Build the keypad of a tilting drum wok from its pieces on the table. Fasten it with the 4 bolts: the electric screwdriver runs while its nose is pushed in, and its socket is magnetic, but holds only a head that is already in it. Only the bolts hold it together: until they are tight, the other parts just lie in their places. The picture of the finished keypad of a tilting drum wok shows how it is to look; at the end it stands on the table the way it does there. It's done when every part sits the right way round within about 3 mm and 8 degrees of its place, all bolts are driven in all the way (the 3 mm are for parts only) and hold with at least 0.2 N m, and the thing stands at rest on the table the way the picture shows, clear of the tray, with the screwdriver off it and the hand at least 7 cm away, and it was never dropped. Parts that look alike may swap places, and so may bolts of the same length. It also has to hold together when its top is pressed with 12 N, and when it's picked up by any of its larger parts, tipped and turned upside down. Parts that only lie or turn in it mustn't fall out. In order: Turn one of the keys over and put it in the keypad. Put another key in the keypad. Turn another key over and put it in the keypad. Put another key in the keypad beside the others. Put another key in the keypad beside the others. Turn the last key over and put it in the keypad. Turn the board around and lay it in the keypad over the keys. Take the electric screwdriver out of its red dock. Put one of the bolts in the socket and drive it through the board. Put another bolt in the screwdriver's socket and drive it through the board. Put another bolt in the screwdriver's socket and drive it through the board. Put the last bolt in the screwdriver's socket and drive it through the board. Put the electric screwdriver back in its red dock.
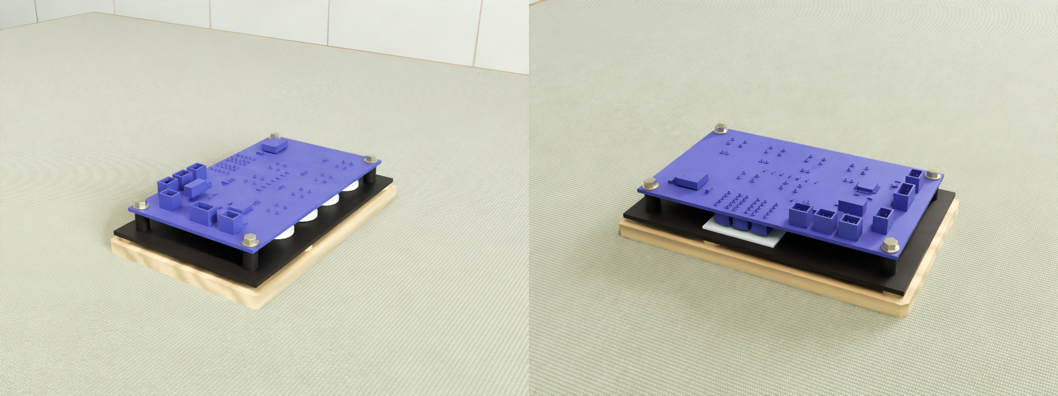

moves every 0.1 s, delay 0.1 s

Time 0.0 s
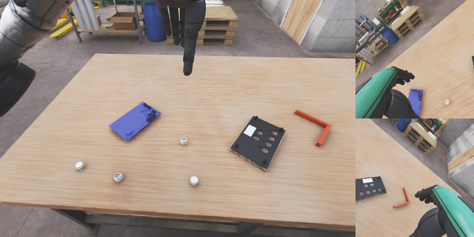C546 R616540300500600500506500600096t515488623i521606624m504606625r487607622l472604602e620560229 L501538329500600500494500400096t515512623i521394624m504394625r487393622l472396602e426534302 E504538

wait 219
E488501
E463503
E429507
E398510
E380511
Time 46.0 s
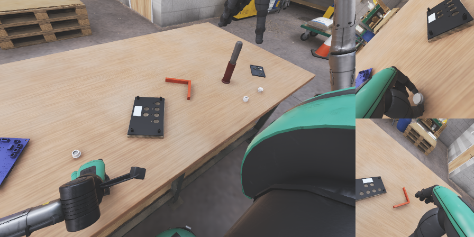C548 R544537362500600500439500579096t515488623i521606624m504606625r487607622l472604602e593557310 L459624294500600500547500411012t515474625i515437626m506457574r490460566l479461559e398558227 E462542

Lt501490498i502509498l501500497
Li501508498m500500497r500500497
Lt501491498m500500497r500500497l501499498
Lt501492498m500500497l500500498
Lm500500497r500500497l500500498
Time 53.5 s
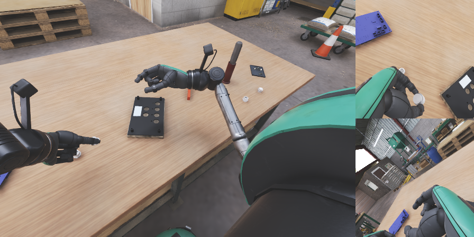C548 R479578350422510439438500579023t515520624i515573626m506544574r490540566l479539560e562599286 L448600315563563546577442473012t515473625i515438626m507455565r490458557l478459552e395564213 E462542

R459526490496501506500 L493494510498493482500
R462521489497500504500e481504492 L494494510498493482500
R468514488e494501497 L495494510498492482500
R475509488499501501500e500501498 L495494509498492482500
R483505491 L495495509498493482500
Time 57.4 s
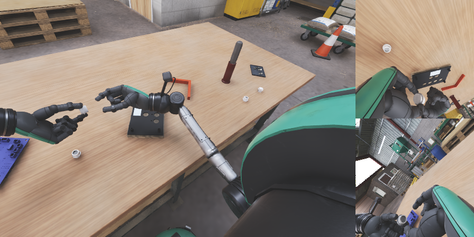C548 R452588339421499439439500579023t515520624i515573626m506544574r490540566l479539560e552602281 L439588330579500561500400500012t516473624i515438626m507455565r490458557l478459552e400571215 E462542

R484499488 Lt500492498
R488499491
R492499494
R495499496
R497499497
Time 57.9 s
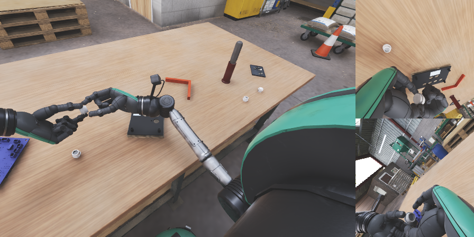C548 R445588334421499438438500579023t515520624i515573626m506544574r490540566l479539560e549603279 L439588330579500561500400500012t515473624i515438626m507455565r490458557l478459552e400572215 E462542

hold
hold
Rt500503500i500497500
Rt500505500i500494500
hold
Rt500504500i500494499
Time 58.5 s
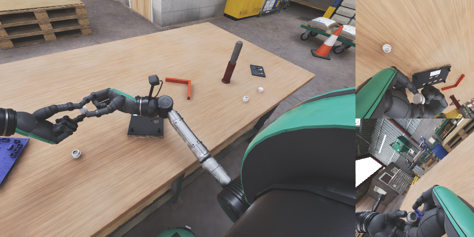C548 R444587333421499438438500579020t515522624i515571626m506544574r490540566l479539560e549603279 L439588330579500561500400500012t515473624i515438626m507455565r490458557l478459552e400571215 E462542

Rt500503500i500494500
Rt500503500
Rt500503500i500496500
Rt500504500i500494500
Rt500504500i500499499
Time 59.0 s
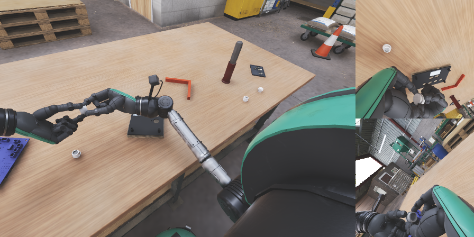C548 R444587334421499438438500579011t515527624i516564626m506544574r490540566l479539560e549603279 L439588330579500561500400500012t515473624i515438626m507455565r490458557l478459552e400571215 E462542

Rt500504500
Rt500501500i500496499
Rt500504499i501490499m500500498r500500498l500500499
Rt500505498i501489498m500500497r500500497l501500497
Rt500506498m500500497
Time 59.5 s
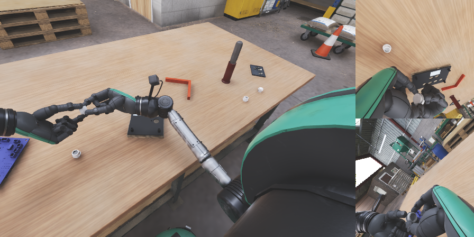C548 R444587334421499438438500579008t515530624i515562626m506544574r490540566l478539559e549603279 L439589330579500561500400500012t515473624i515438626m507455565r490458557l478459552e400571215 E462542

Rt500507498m500500497r500500497 Lt502492498
Rm500500497r500500497l500500498
Rm500500497l500500498
Rm500500497r500500497l500500498
Rm500500497l500501498
Rm500500497r499501498 Lt503492499
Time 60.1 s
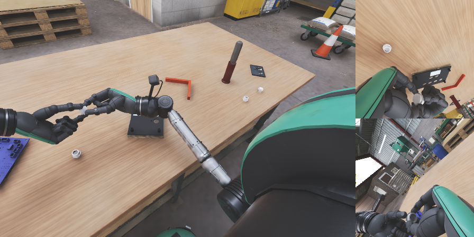C548 R444587334421499438438500579007t515530624i515561626m506544568r491540560l479539555e549603279 L439589330579500561500400500011t514473624i515437626m507455565r490458557l478459552e400572215 E462542

Rm500500497l500501498
Rr500501499
Rt501507499r500501499l500501499
Rr500501499
Rr500501499
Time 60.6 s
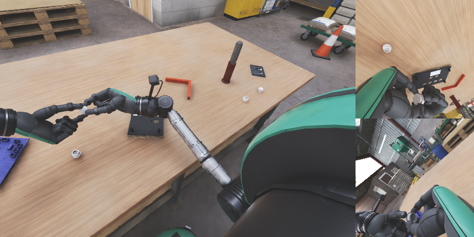C548 R444587334421499438438500579007t515530624i515561626m506544565r490541558l478541552e549603279 L439589330579500561500400500012t515473625i515437626m507455565r490458557l478459552e400571215 E462542

hold
Rr500501499
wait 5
Lt501495499i501506498
Lt500499500i500501500
Lt500501500i500499500
Lt500502500i500499500
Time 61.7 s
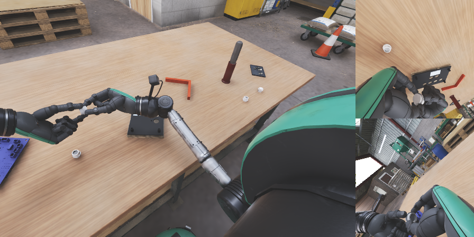C548 R444587334421499438438500579007t515530624i515561626m506544565r490542557l478541552e549603279 L439588330579500561500400500013t514474625i515436626m507455565r490458557l478459552e400571215 E462542

Rt500507498 Lt501502500i500498500
Lt501502500
hold
Lt500499500
Lt500501500i500497500
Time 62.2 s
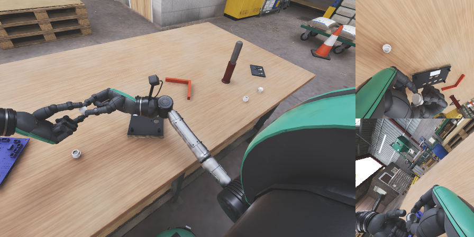C548 R444588333421499438438500579007t515530624i515561626m506544565r490542557l478541552e549603279 L439588330579500561500400500016t515476625i515434626m507455565r490458557l478459552e400571215 E462542

Lt499500500i500495499m500501503r500501504l500501502
Lt499500500i500497499m500501505l501503503
Lt500499500m500500505l501502504
Lt500501500i500498500m500499504r500500502l501502503
Lt500503500i500497500m500499503r500500502l500500502
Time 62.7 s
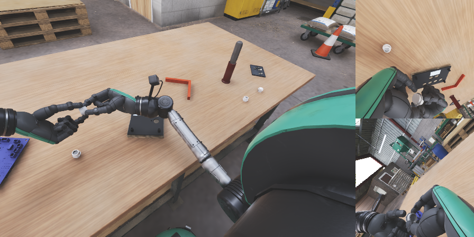C548 R444587333421499438438500579007t515530624i515561626m506544565r490542557l478541552e549603279 L439588330579500561500400500017t515476625i515430626m507456570r490459561l479461556e400571215 E462542

Lr500500502l500500502
Lm500500502r500500502
Lr500500502l500500502
Lr500500502
Lt501501500i500499500m500501501
L498500498r500501501
R500500500 L494500495m500501501
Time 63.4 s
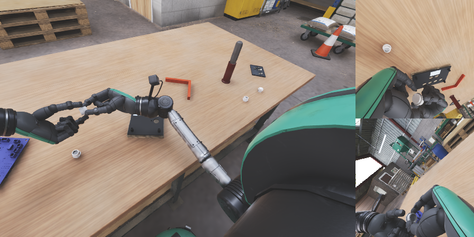C548 R444587333421499438438500579007t515530624i515561626m506544565r490542557l478541552e549603279 L439588330579500561500400500022t515479625i515427626m507456573r490459565l479461559e400571215 E462542

L489500490t500501500
R500500501501500499500 L483500486500500501500
R504501504502500497500 L478500483500500503500
R508503508504500494500 L476499482501501505500
R513504513507500489500 L477500483502502510500e489489483
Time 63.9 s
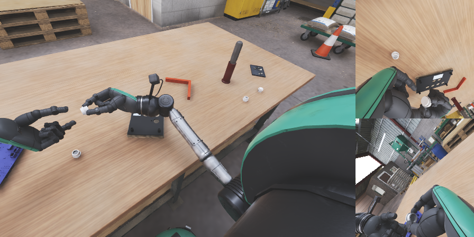C548 R445588335421503438438500579007t515530624i515561626m506544565r490542557l478541552e549603280 L431589324579502561503400500023t515480625i515426626m507457574r490460566l479461559e398571210 E462542

R516505517509500486500 L478501484502502514500
R519506520511500485500 L479502484502502517500
R520506521511500484500 L480502484503502519500
R520505521511500484500 L480502483503503519500
R520505521511501484500 L481501483503503519500
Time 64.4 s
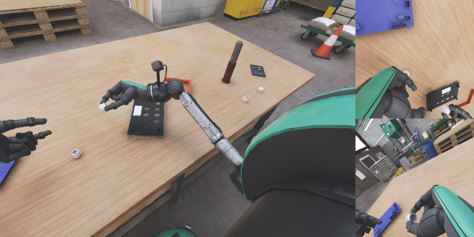C548 R454592344426533442439503579007t515530624i515561626m506544565r490542557l478541552e558598290 L420590315578521559530405494023t515480625i515426626m507457574r490460566l479461559e393565201 E462542

R520505521512501484500 L481501485502504519500
R520505520511501484500t501508498 L482501486502506518500
R519505520511501484500i501492498 L481501486502507518500
R519506519511501483500 L480501486502507518500
R518505520512501483500t501507498 L479501485501507518500
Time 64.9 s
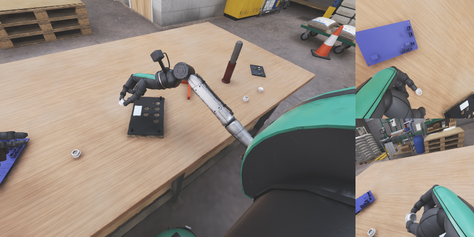C548 R465597356439564453441504581007t515530624i515561626m506544565r490542557l478541552e565591300 L409592307572545553559421486023t515480625i515426626m507457574r490460566l479461559e390560193 E462542

R518506521512501484500 L480501485501508518500
R519506521511501484500 L481502485501508518500
R519507520511501484500 L481503486502508518500
R519506519512501484500 L480503486501508517500
R519507518512501484500 L481502487500509517500
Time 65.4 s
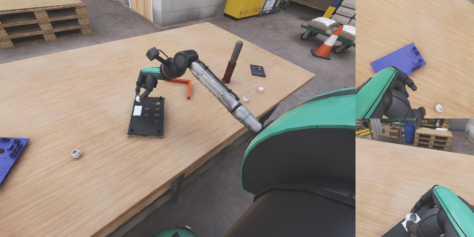C548 R476601367461587469444504583007t515530624i515560626m506544564r490542557l478541552e569583307 L398594299561565545579444474023t515480625i515426626m507457574r490460566l479461559e389555186 E462542

R518506518512501484500 L481502487500510516500
R517506519512501484500 L481502486499511516500
R517506519512501485500 L481503485498512515500
R516507519511501486500 L481502486498512515500
R514510516509501487500 L480502486498512515500
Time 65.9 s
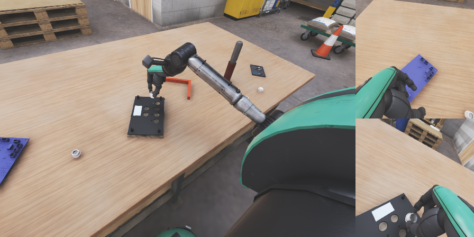C548 R486605378487599490446501584007t515530624i515560626m506544564r490542557l478541552e571578312 L388596291547582533585467458023t515480625i515426626m507457574r490460566l479461559e388552179 E462542

R510514512507501490500 L481502485498512515500e500489488
R506516506505501494500 L482502484498512515500
R504516502 L482501484498512515500
R502512500501500499500 L482503484497512514500
R501506500 L482503484496513513500
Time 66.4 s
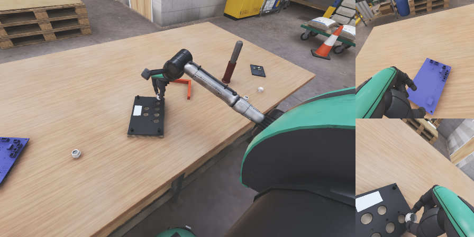C548 R491613383500600499447501585007t515530624i515560626m506544564r490542557l478541552e571577312 L377597283529593521580488441023t515480625i515426626m507457574r490460566l479461559e389547173 E462542

R500502500 L481504485495514513500
R499501500 L480504486495514513500
L481503486494514512500
L482502486494513511500
L485501488495511510500
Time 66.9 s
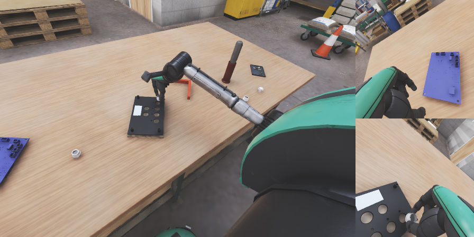C548 R491614383500600499447501585007t515530624i515560626m506544564r490542557l478541552e571578312 L367599274510599506564498423023t515480625i515426626m507457574r490460566l479461559e390544168 E462542

L488501490496509508500
L492501493497506505500
L496501496498503503500
hold
hold
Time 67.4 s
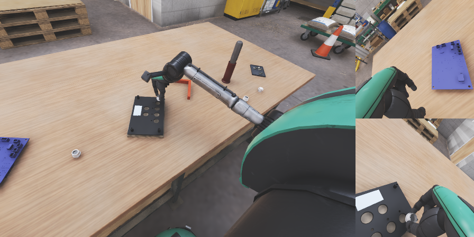C548 R491614383500600499447501585007t515530624i515560626m506544564r490542557l478541552e571578312 L362600270500600500554500416023t515480625i515426626m507457574r490460566l479461559e390543166 E462542

hold
hold
hold
hold
hold
hold
hold
hold
Rt501508498
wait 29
R499500500
R498500499
R496501499
R494504499
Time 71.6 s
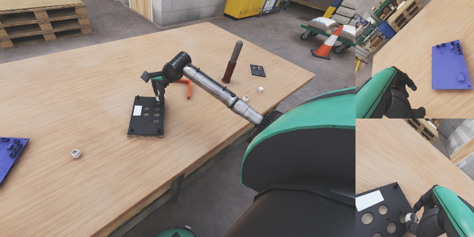C548 R490614382500600499447501585007t515530624i515560626m506544564r490542557l478541552e571578312 L362600270500600500554500416023t515480625i515426626m507457574r490460566l479461559e390543166 E462542

R495507499
R498508500
R500508500
R500506500
R500505500
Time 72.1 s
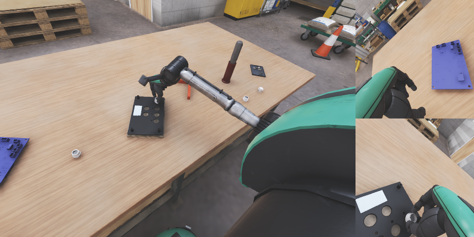C548 R488618382500600499447501585007t515530624i515560626m506544564r490542557l478541552e569579311 L362600270500600500554500416023t515480625i515426626m507457574r490460566l479461559e390543166 E462542

R500504499
R501504499
R501503499t501507498
R501502500
hold
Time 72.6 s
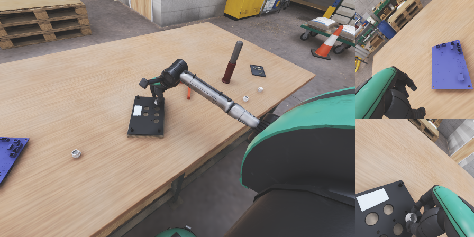C548 R488620382500600499447501585007t515530624i515560626m506544564r490542557l478541552e569580311 L362600270500600500554500416023t515480625i515426626m507457574r490460566l479461559e390543166 E462542

R500500500
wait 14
Rt500508498
hold
hold
hold
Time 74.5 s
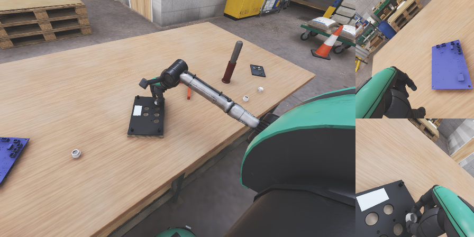C548 R488620382500600499447501585007t515530624i515560626m506544564r490542557l478541552e569580311 L362600270500600500554500416023t515480625i515426626m507457574r490460566l479461559e390543166 E462542

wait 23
Rt501507499
hold
hold
Rt501508498
hold
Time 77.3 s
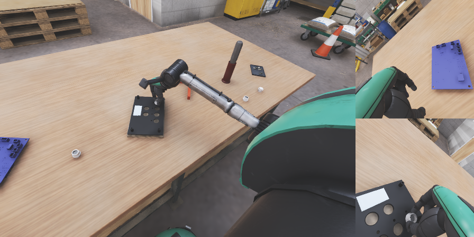C548 R488620382500600499447501585007t515530624i515560626m506544564r490542557l478541552e569580311 L362600270500600500554500416023t515480625i515426626m507457574r490460566l479461559e390543166 E462542

hold
Rt501507498
hold
hold
hold
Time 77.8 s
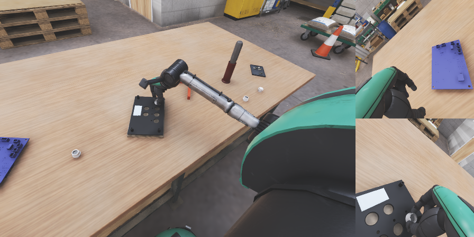C548 R488620382500600499447501585007t515530624i515560626m506544564r490542557l478541552e569580311 L362600270500600500554500416023t515480625i515426626m507457574r490460566l479461559e390543166 E462542

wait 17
Rt501504499i501496499
Rt500501500i500499500
Rt500499500i500501500
Rt500498500i500502500
Rt500498500i500502500
Rt500498500
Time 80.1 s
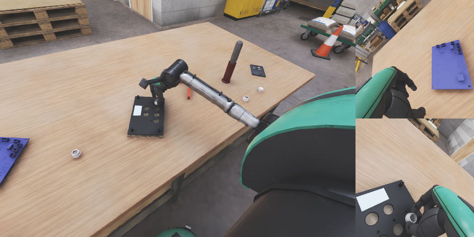C548 R488620382500600499447501585011t515528624i516563626m506544564r490542557l478541552e569580311 L362600270500600500554500416023t515480625i515426626m507457574r490460566l479461559e390543166 E462542

Rt500499500i499503500m500500502r500499501l500500501
Rt500501500i499502499r500499502l500500503
Rt500501500i500503499m500497504r500498506l501498505
Ri500501499m500499506
Rt500499500i500502500r500499504l500499502
Rm500501504r500500502l500500502
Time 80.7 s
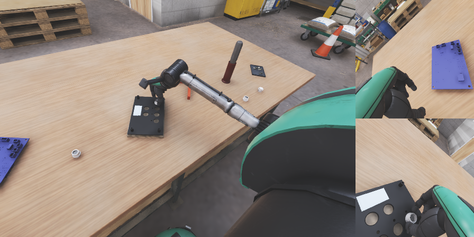C548 R488620382500600499447501585011t515528624i515566625m506542570r490540563l479539557e569580311 L362600270500600500554500416023t515480625i515426626m507457574r490460566l479461559e390543166 E462542

R500499500t500498500i500502500r500500502
R501498500i500501500m500500502r500500502
R501494500m500501502r500500502l500500501
R500489499
R497483496t500498500i500501500
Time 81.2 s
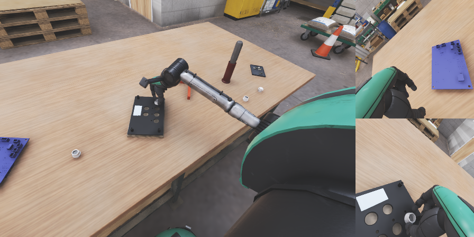C548 R489618382500600499447501585015t515526624i515568625m507543574r490540566l479539559e569580311 L362600270500600500554500416023t515480625i515426626m507457574r490460566l479461559e390543166 E462542

R493478491
R486477483500499500500t500496500i500504500
R476479474
R468485467500498500500t500496500i500504500
R464489463
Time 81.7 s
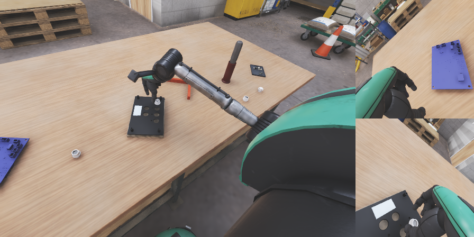C548 R481608374500600500446500584020t515522624i515572625m507544574r490540566l478539559e567579312 L362600270500600500554500416023t515480625i515426626m507457574r490460566l479461559e390543166 E462542

R461493462500498500500e476506501
R460496462
R460498462500498500500
R460500460499498500500
R461500460499498500500
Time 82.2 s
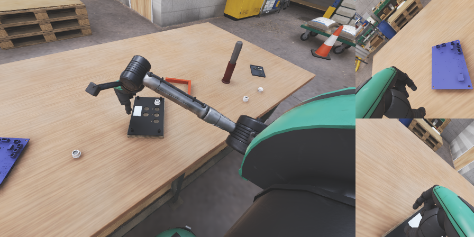C548 R460606354500600500444500583023t515520624i515573625m507544574r490540566l478539559e554584312 L362601270500600500554500416023t515480625i515426626m507457574r490460566l479461559e390543167 E462542

R461500461500498500500
R462501462500498500500
R464502461500498500500
R466506461500498500500
R467511461500498501500
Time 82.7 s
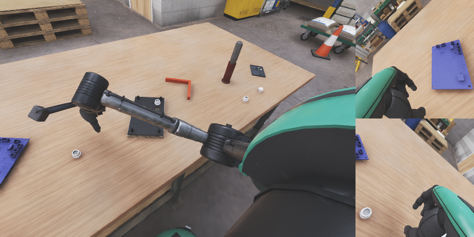C548 R441607333500600499441501581023t515520624i515573625m507544574r490540566l478539559e537588308 L362601270500600500554500416023t515480625i515426626m507457574r490460566l479461559e390543167 E462542

R470516466500498501500e478504488
R476519473
R484518482500499500500
R492514491
R498509497
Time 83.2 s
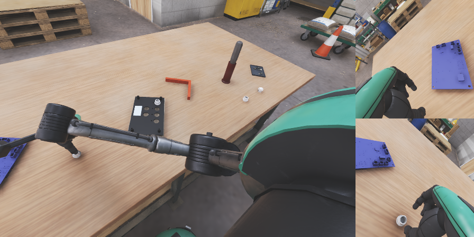C548 R428615319500600500439501579023t515520624i515573625m507544574r490540566l478539559e526590302 L362601270500600500554500416023t515480625i515426626m507457574r490460566l479461559e390543167 E462542

hold
R501501500
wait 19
R500500500
R500502499
R500504499
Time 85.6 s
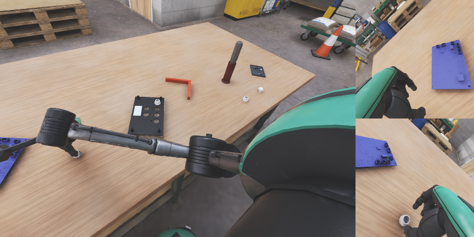C548 R428617319500600500439500579023t515520624i515573625m507544574r490540566l478539559e526590301 L362601270500600500554500416023t515480625i515426626m507457574r490460566l479461559e390543167 E462542

R500508498
R500512498
R500513499
R500511499
R501507500
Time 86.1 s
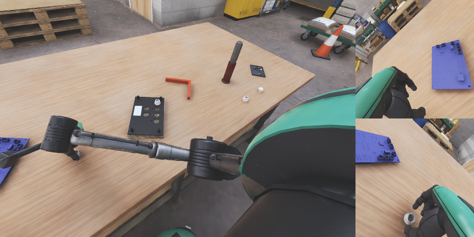C548 R428622318500600500439500579023t515520624i515573625m507544574r490540566l478539559e527591300 L362601270500600500554500416023t515480625i515426626m507457574r490460566l479461559e390543167 E462542

hold
R501501501
Rt500503500i500498500
Rt500506500i500495500
hold
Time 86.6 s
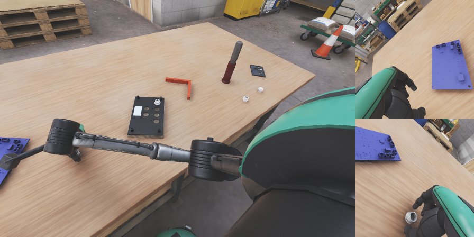C548 R428624318500600499439500579022t515521624i515572625m507544574r490540566l478539559e527592299 L362601270500600500554500416023t515480625i515426626m507457574r490460566l479461559e390543167 E462542

Rt500505500i500495500
Rt500504500i500495500
Rt500504500i500495500
Rt500504500i500495500
Rt500504500i500495500
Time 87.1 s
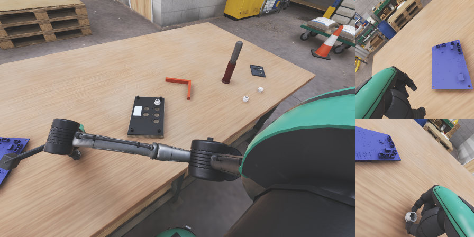C548 R428624318500600500439500579010t515529624i516565626m507544574r490540566l478539559e527592299 L362601270500600500554500416023t515480625i515426626m507457574r490460566l479461559e390543166 E462542

Rt500504500i500495500
Rt500501499i500497499
Rt500506498i501493498m500500498r500500498l501500499
Rt500507498m500500497r500500497l501500497
Rt501508498i501493498m500500497
